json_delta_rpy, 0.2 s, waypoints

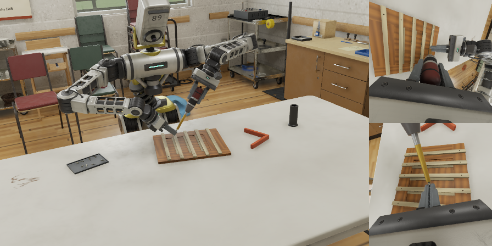R 403 -39 86, 0 72 -70, 100 0 0, 2. L 404 66 217, 0 -57 -82, -26 -79 55, 36. Base. Camera 1744 -518 734, -85 34 -39, 39 92 -5

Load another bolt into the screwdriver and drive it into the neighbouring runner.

{"right": {"position": {"x": 0.8, "y": 1.8, "z": 2.0}, "grip": 0.00}, "left": {"position": {"x": 0.3, "y": 0.1, "z": 1.6}, "rotation": {"roll": -0.2, "pitch": 0.7, "yaw": 1.5}, "grip": 0.00}, "base": {"forward": -0.1, "left": 0.0, "turn_left": 0.0}}
